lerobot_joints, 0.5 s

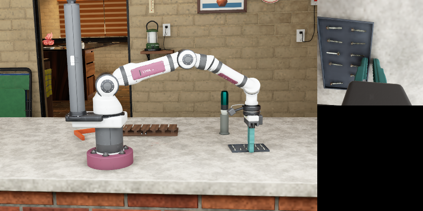R joints 74 68 52 -19 70 -11, 150 -526 15, 0 0 -100, -99 -13 0, 10. Camera -1460 -347 487, 98 11 -18, 11 -99 -2
{"j1.pos": 74.2, "j2.pos": 68.2, "j3.pos": 52.0, "j4.pos": -18.9, "j5.pos": 69.5, "j6.pos": -10.9, "grip.pos": 13}

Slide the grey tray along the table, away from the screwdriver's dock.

{"j1.pos": 74.2, "j2.pos": 68.1, "j3.pos": 52.3, "j4.pos": -18.8, "j5.pos": 69.4, "j6.pos": -10.8, "grip.pos": 0}
